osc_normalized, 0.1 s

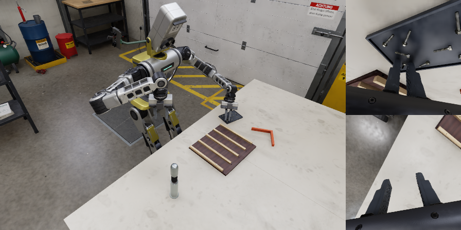R 328 -291 308, 0 0 -100, 76 65 0, 44. L 452 241 18, 25 -42 -87, 85 53 -1, 12. Base. Camera 929 -897 1011, -51 59 -63, 76 65 0

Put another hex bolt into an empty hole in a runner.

[0.000, 0.000, 0.000, 0.000, 0.000, 0.000, 0.19, 0.000, 0.000, 0.000, 0.000, -0.002, -0.004, 1.00, 0.000, 0.000, 0.000]
